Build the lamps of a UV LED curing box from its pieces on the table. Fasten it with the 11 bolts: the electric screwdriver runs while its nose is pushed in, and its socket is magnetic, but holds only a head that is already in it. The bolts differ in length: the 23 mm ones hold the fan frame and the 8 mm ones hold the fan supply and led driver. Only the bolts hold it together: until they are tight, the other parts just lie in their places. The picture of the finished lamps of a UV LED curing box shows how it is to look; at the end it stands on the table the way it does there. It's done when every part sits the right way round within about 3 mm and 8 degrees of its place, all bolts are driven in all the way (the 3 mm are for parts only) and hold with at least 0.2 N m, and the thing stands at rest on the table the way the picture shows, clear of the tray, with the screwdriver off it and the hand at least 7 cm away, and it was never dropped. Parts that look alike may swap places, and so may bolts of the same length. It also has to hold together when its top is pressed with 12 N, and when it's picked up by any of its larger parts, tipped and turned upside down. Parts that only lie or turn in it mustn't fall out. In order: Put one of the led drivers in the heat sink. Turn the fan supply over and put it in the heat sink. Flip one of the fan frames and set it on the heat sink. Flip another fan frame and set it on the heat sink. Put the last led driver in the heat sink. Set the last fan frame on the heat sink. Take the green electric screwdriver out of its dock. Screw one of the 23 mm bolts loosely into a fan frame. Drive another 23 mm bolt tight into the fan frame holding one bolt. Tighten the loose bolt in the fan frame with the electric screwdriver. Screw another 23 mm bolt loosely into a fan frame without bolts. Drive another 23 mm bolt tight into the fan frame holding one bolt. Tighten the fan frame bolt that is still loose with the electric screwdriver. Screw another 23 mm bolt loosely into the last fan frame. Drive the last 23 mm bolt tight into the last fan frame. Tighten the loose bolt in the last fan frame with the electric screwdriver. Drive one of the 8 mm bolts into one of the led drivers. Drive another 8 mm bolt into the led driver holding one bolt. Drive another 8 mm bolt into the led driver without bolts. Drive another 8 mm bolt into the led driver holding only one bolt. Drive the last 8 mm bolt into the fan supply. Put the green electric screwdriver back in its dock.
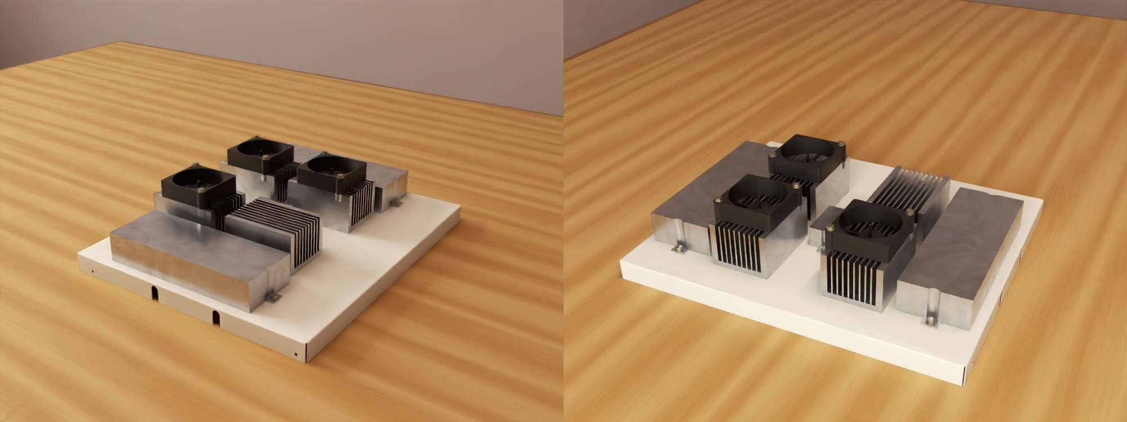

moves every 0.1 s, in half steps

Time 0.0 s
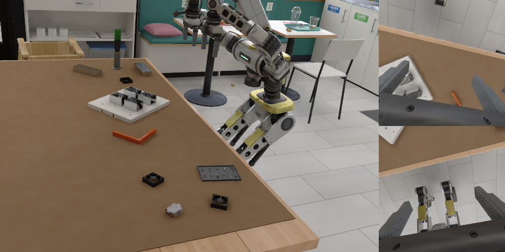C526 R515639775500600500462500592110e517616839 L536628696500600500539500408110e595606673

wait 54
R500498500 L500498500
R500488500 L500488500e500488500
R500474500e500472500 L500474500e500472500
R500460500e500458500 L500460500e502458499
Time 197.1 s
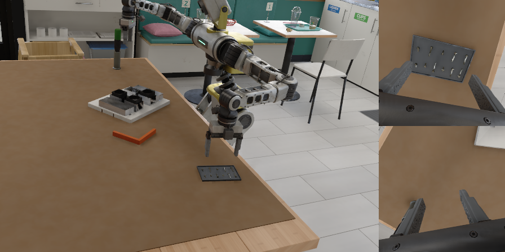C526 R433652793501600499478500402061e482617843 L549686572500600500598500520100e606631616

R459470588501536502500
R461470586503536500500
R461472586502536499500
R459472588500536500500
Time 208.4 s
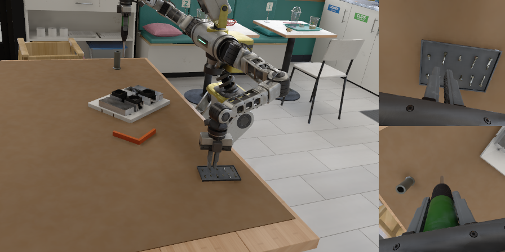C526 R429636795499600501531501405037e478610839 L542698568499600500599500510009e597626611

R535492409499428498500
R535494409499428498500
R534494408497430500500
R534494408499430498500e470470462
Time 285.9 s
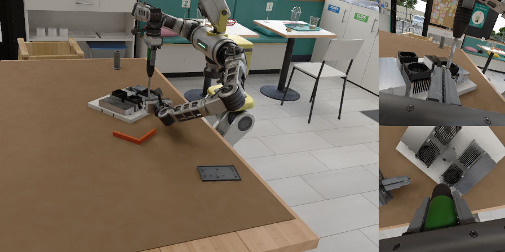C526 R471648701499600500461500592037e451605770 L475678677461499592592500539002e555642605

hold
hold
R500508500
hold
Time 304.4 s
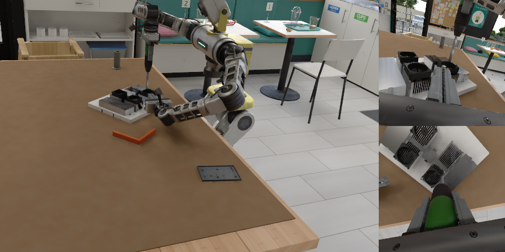C526 R467648717500600500462500592037e450606786 L475678677461499592592500539002e555642605

R503480482
R507466462
R509462440
R510462423
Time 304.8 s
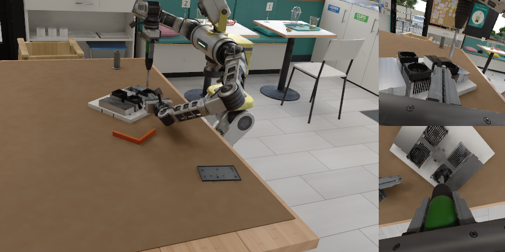C526 R469642707500600500462500592037e450603778 L475678677461499592592500539002e555642605

R511462411e521468414
R514464409
R514464409e535468415
R514466412e544460420
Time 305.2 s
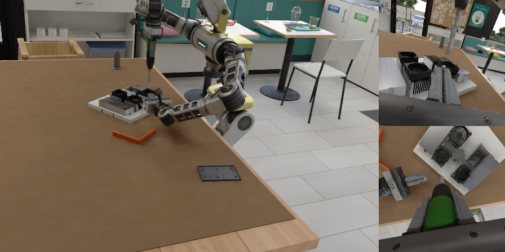C526 R472634687500600500462500592037e456596758 L475678677461499592592500539002e555642605

R511476424
R509486440
R504496462
R503504482
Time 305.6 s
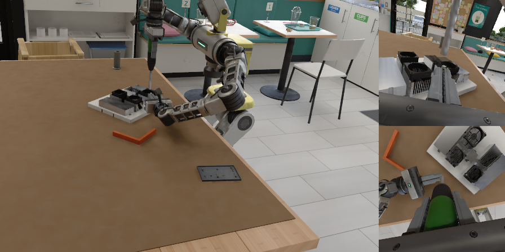C526 R473632676499600500462500592037e463593746 L475678677461499592592500539002e555642605

R500504494
hold
R500498500
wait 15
R503500500
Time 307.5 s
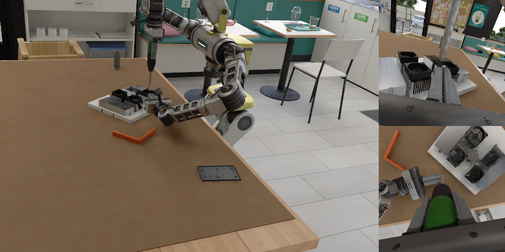C526 R473633676499600499462500592037e463594745 L475678677461499592592500539002e555642605

R506504500
R507508502
R507512502
R507512502
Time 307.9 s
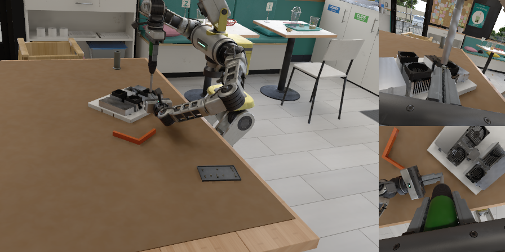C526 R475635676499600499461500592037e463594746 L475678677461499592592500539002e555642605

R504510502
R500510500
R500510500
R500510500
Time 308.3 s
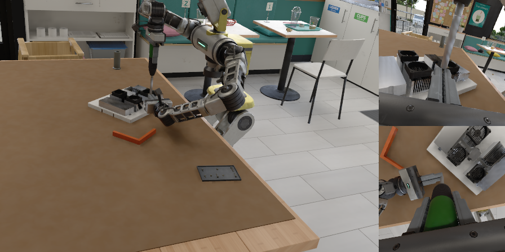C526 R475637676499600499462500592037e462595746 L475678677461500592592500539002e555642605

R500508500
R500506500
hold
hold
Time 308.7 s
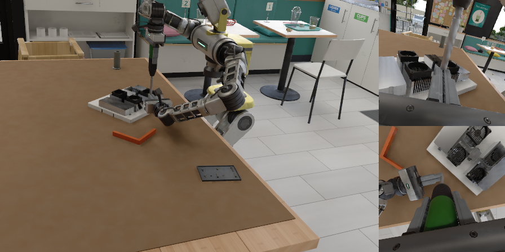C526 R475638676499600500462500592037e462596746 L475678677461500592592500539001e555642605

hold
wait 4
R500500500
R500498500
R500498500
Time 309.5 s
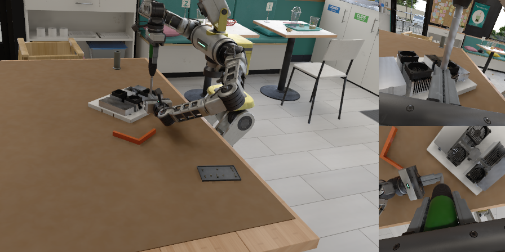C526 R475637676499600500462500592037e462596746 L475678677461500592592500539001e555642605

R500498500
hold
hold
L500498500500500500490
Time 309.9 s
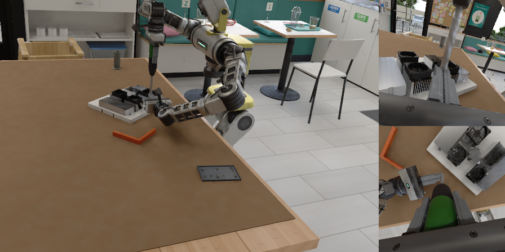C526 R475637676499600500461500592037e462596746 L475678677461500592592500539001e555642605

hold
hold
hold
hold
hold
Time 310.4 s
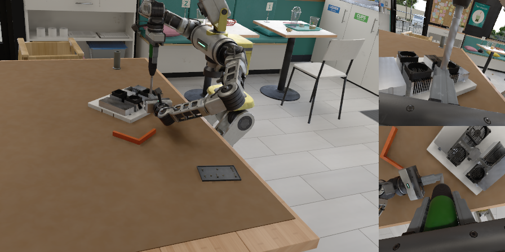C526 R475637676500600500462500592037e462596746 L475678677461500592592500539000e555642605

hold
hold
hold
hold
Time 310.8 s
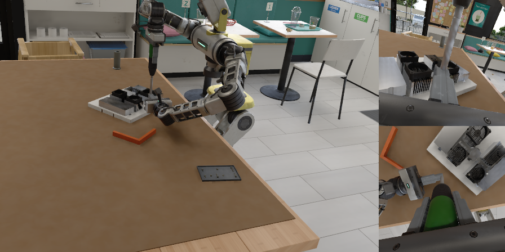C526 R475637676499600499462500592037e462596746 L475678677461500592592500539000e555642605

hold
hold
hold
hold
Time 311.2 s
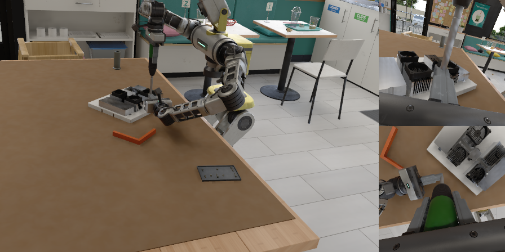C526 R475637676499600499462500592037e462596746 L475678677461500592592500539000e555642605

hold
hold
hold
hold
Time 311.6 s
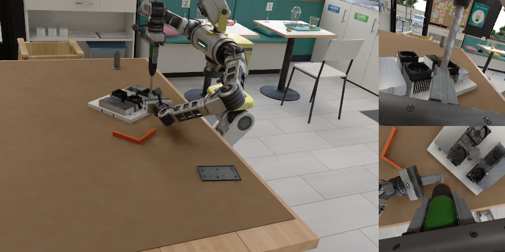C526 R475637676499600499461500592037e462595746 L475678677461500592592500539000e555642605

hold
hold
hold
hold
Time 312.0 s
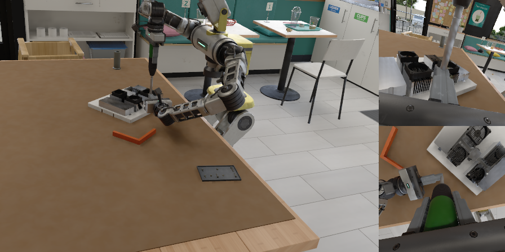C526 R475637676499600499462500592037e462596746 L475678677461500592592500539000e555642605

hold
hold
hold
hold
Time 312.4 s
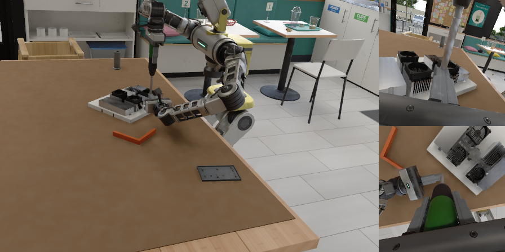C526 R475637676499600500462500592037e462596746 L475678677461500592592500539000e555642605

hold
hold
hold
hold
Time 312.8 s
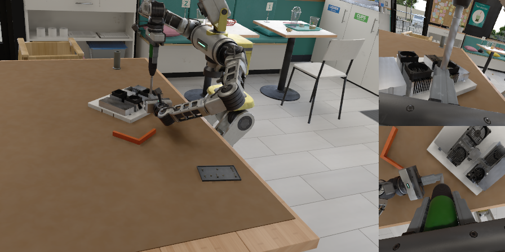C526 R475637676499600499462500592037e462596746 L475678677461500592592500539000e555642605

hold
hold
hold
hold
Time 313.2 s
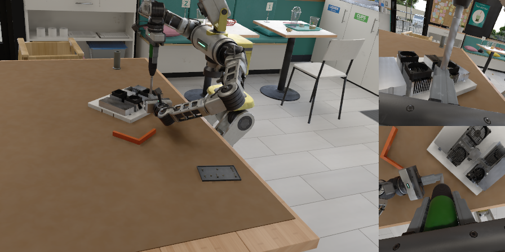C526 R475637676499600499461500592037e462596746 L475678677461500592592500539000e555642605

hold
hold
L500500500500500500514
L501500502500500500513
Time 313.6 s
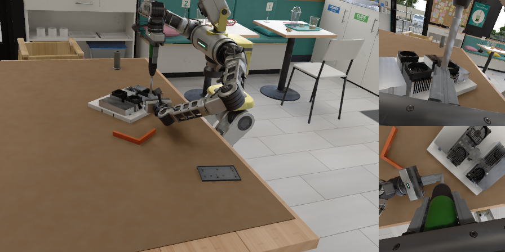C526 R475637676499600499461500592037e462596746 L475678677461500592592500539000e555642605

R500498500
hold
hold
L500500494
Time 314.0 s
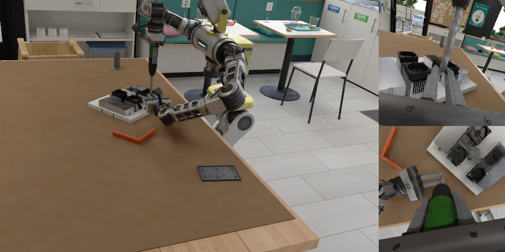C526 R475638676499600499462500592037e462596746 L475678677461500592592500539013e555642605

R500494500 L504500489
R494490505 L510502478
R486488515 L515504466500500494500
R468490530e486494533 L525506452497498479500
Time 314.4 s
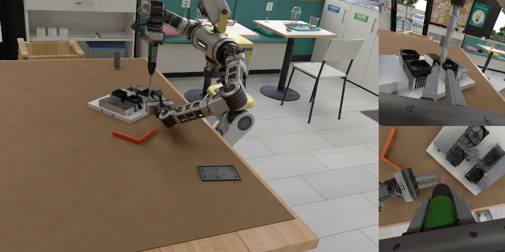C526 R473636677499600499462500592037e462595747 L477678672461500592592498539013e558641605

R451494547 L534508444496496464500
R439496558 L543512437495494449500
R434502562 L546518431495492436500
R442508555 L548518427494488431500
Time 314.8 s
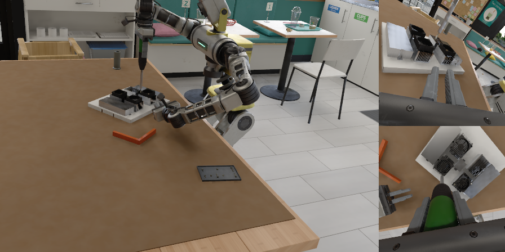C526 R461636689499600499462501592037e456596760 L486681658460519590583466544013e569633603

R454514545 L551518427492484430500
R474514528 L552520426491480431500
R488512513 L551518424492476433503
L550518423491472434500
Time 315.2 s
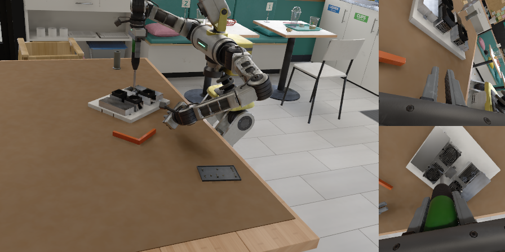C526 R454640696499600499462500592037e453599767 L497685642464544582549434557016e581628605

R500500500 L548518424489468435497
L550516426489464438500
L551514424489462441500
L553516423489458444500
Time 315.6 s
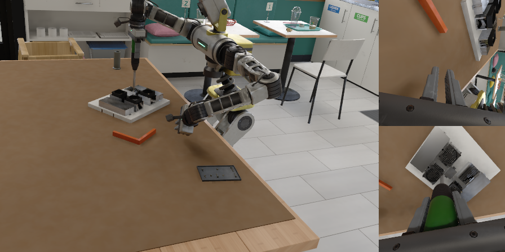C526 R454640696499600499462500592037e453599767 L508688625469566569498427569013e590627607

L553516423487454445497
L553514423485452449508
L553514423484450451500
L551514422482448455500e518506508
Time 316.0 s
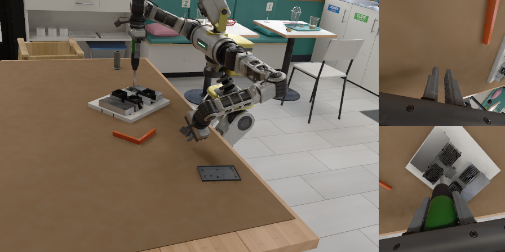C526 R454640696499600499462500592037e453599767 L519691610476581553452443567011e595627610

Re503494500 L550514420480446459500
L551512422480442462500e515502508
L553512423478442466500
L553512420475440468503
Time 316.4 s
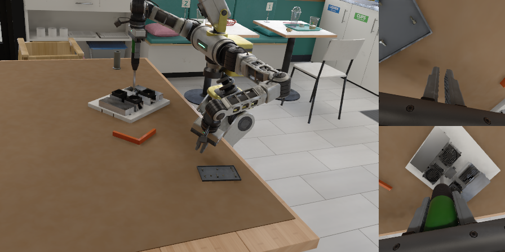C526 R454640696499600499461500592037e453599767 L530694592485594532414472543011e599627611

L554510422475440471500
L551510424475440477497
L546510431476446481500
L535508449481458487500e505504503
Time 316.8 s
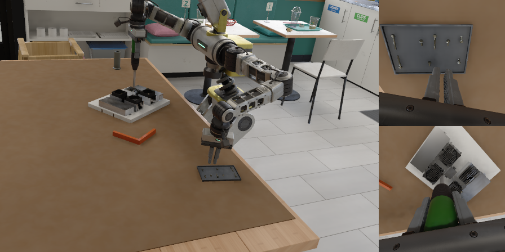C526 R454640696499600499462500592037e453599767 L543697573497600507400497498008e601626612

Re498496501 L522506468485472492500
L510502484e501502502
Re498496501 L502500496499498498500
Le501508502
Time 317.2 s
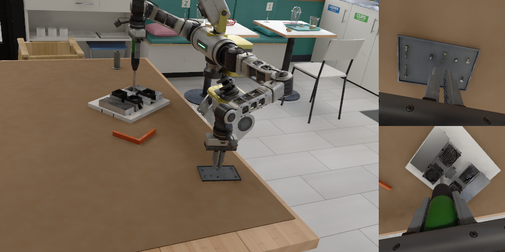C526 R454640696499600500461500592037e453599767 L546698569500600500401500486008e601626612

Re500494500
L501500502500500500500e504506502
hold
hold
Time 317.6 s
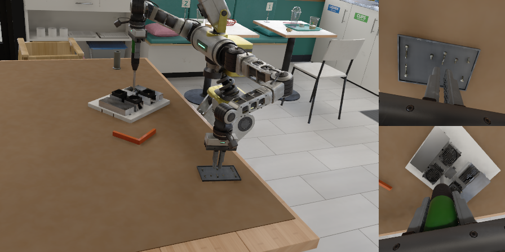C526 R454640696499600499462500592037e453600767 L546698569500600500401500486008e601627613

hold
hold
hold
hold
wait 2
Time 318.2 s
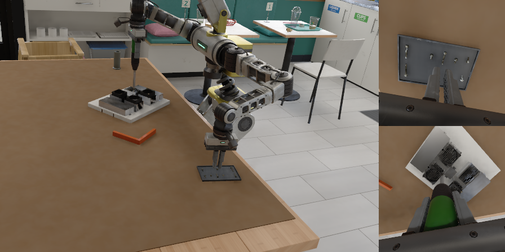C526 R454640696499600499461500592037e453600767 L546698569500600500401500486008e601627613

hold
hold
hold
hold
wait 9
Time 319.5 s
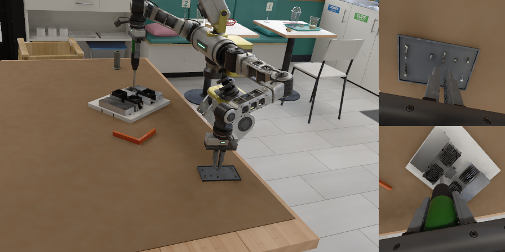C526 R454640696499600499462500592037e453600767 L546698569500600500401500486008e601627613

hold
hold
hold
hold
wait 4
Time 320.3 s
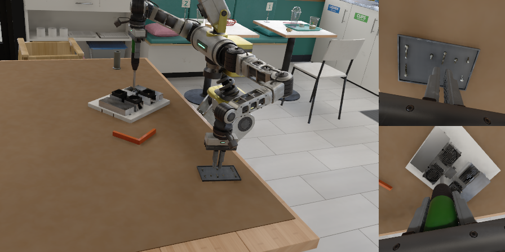C526 R454640696499600499462500592037e453600767 L546698569500600500401500486008e601627613

hold
hold
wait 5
R500498500 L500502497
R500500500 L500504494
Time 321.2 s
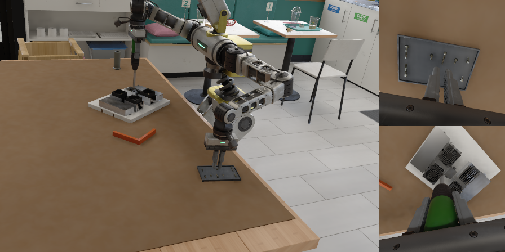C526 R454640696499600499462500592037e453600767 L546698569500600500401500486008e601627612

R500504500 L502508493
R500510500 L504514489
R500512500 L504518486
R502510499 L502518487
